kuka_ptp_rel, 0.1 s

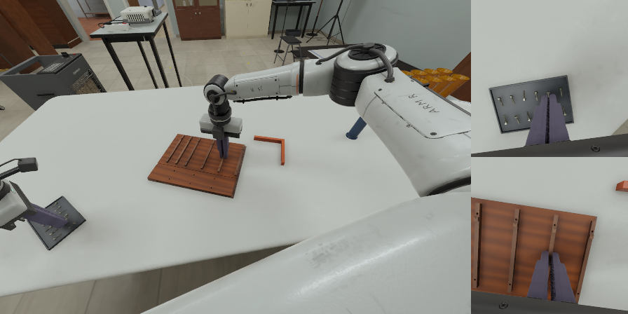R joints 94 22 -109 76 -82 75 86, 534 -120 30, 0 0 -100, -54 -84 0, 6. L joints 70 68 -77 96 82 -85 154, 454 403 25, 1 1 -100, -80 -60 -1, 2. Torso joints 288. Base. Head -20 50. Camera 142 -26 493, 60 -22 -77, -34 -94 0

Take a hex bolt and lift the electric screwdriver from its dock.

R: GRIP(19.6)
L: GRIP(0.0)
